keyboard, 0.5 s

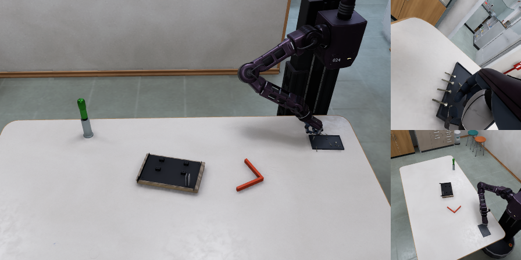R 570 1306 1454, 4 100 -5, 99 -4 -14, 1, tips 14 29 91, 15 50 91, 6 36 60, -9 35 53, -18 33 48. Base. Camera 1328, 0 66 75, 100 -1 0

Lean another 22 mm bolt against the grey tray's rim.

> a6 r6 s18 i13 e13 j1 middle 0 0 2 ring 0 -1 2 little 1 -1 1
